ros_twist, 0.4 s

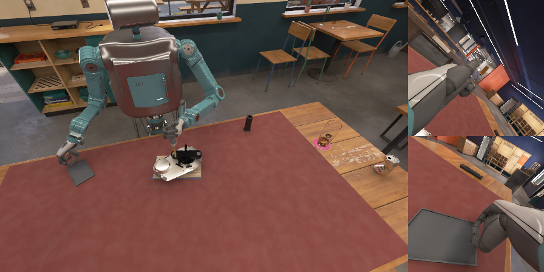R 325 -471 24, 26 0 -97, 13 -99 3, 0, tips 18 41 106, 19 53 108, 7 45 63. L 485 0 283, 8 -99 12, -99 -9 -10, 0, tips 67 -94 80, 22 -41 75, 5 -42 75. Base. Camera 1105 17 850, -67 21 -71, 29 96 1

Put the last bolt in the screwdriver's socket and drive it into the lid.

right_twist: {linear: {x: 0.000, y: 0.000, z: 0.000}, angular: {x: 0.00, y: 0.00, z: 0.00}}
right_gripper: {position: 0.000}
right_thumb: {thumb_x: 0.000, thumb_y: 0.000, thumb_z: 0.000}
right_index: {index_x: 0.000, index_y: 0.000, index_z: 0.000}
right_middle: {middle_x: 0.000, middle_y: 0.000, middle_z: 0.000}
left_twist: {linear: {x: 0.002, y: -0.001, z: -0.003}, angular: {x: 0.00, y: 0.00, z: 0.00}}
left_gripper: {position: 0.000}
left_thumb: {thumb_x: 0.000, thumb_y: 0.000, thumb_z: 0.000}
left_index: {index_x: 0.000, index_y: 0.000, index_z: 0.000}
left_middle: {middle_x: 0.000, middle_y: 0.000, middle_z: 0.000}
cmd_vel: {linear: {x: 0.000, y: 0.000}, angular: {z: 0.000}}
